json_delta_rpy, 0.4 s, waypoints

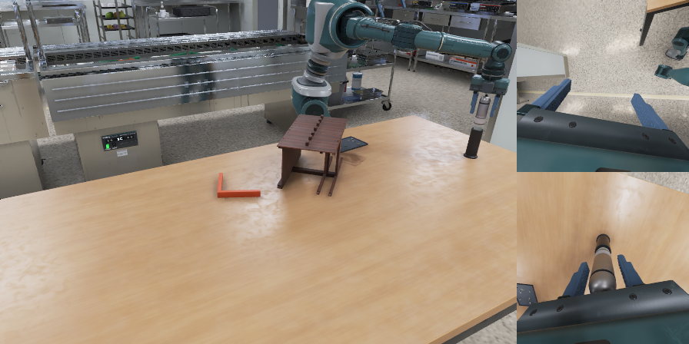R 450 -584 175, 0 1 -100, 78 -63 -1, 52. L 388 268 443, 40 -13 -91, -92 -12 -38, 110. Base. Camera -415 -1906 621, 4 89 -45, 100 -5 0

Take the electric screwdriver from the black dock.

{"right": {"position": {"x": 0.1, "y": 0.0, "z": 0.0}, "grip": 0.00}, "left": {"position": {"x": 0.0, "y": -0.1, "z": 0.0}}, "base": {"forward": -0.1, "left": 0.0, "turn_left": 0.0}}
